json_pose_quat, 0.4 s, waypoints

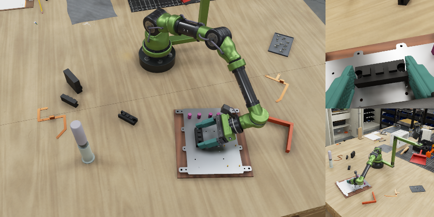R 471 55 42, -19 -85 -50, -98 22 0, 76. Camera 1047 -240 1033, -59 15 -79, 24 97 0
{"arm": {"position": [0.471, 0.055, 0.042], "rotation": [0.391, 0.541, -0.676, 0.313], "gripper": 0.076}}

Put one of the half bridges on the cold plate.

{"arm": {"position": [0.473, 0.056, 0.039], "rotation": [0.390, 0.541, -0.676, 0.312], "gripper": 0.066}}
